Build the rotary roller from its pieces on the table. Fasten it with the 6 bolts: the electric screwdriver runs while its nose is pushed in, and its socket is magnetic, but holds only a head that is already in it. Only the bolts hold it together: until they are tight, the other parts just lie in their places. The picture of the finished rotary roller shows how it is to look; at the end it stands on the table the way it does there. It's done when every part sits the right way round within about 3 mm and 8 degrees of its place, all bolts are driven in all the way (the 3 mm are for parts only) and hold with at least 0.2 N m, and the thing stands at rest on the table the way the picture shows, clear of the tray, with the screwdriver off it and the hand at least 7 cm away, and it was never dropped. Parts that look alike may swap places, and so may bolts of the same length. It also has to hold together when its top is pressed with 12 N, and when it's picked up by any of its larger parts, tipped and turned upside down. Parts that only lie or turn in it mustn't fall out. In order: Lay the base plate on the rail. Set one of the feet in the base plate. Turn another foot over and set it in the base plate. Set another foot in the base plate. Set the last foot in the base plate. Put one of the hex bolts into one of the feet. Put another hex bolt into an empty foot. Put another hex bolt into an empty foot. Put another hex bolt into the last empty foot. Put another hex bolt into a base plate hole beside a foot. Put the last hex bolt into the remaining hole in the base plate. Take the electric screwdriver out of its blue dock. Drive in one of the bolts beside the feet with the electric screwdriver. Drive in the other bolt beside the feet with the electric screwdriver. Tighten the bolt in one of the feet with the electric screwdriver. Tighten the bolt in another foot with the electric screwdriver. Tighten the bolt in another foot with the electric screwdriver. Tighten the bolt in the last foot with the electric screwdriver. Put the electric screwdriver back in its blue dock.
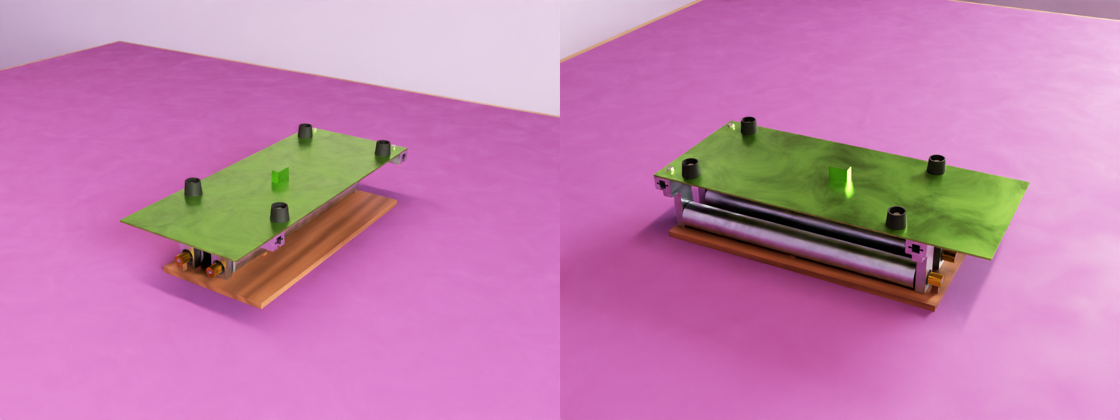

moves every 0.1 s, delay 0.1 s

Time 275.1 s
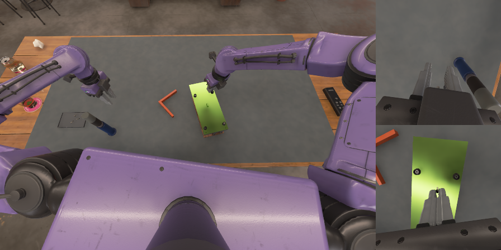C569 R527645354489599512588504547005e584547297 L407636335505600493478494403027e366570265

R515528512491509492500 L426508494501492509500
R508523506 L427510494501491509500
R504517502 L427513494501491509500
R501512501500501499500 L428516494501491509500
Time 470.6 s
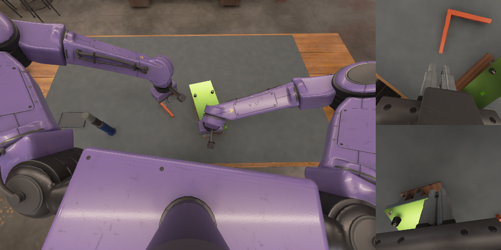C569 R522661301499600501400500490005e593563295 L474640333495600505575501567012e405545312

hold
hold
hold
hold
hold
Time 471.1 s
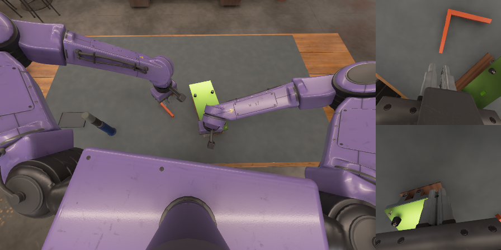C569 R522661301499600501400500490005e593563295 L474640333495600505575501567012e405545312

hold
hold
hold
hold
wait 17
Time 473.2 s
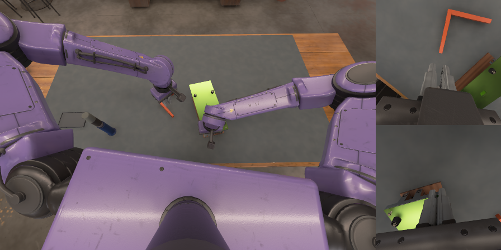C569 R522661301499600501400500490005e593563295 L474640333495600505575501567012e405545312

hold
hold
hold
hold
hold
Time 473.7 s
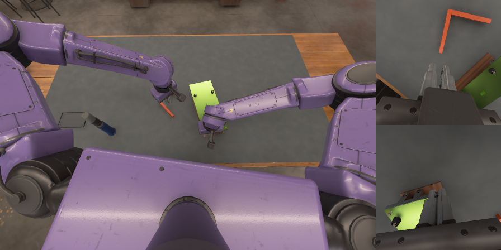C569 R522661301499600501400500490005e593563295 L474640333495600505575501567012e405545312

hold
hold
hold
hold
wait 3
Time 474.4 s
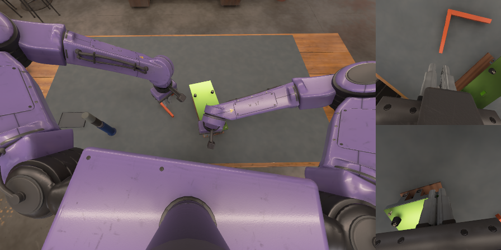C569 R522661301499600501400500490005e593563295 L474640333495600505575501567012e405545312

hold
hold
L500497500
L499492501500501500540
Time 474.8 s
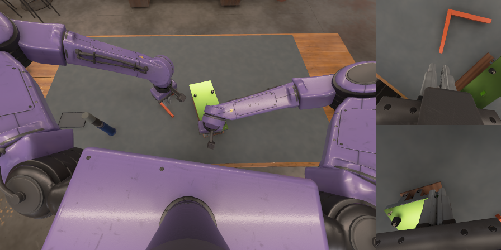C569 R522661301499600501400500490005e593563295 L474640333495600505575501567012e405545312

L495485505500505500540
R500500500500500500514 L488477510499510500540
R500500500500500500506 L477473516499518500518
L465470522499526500500
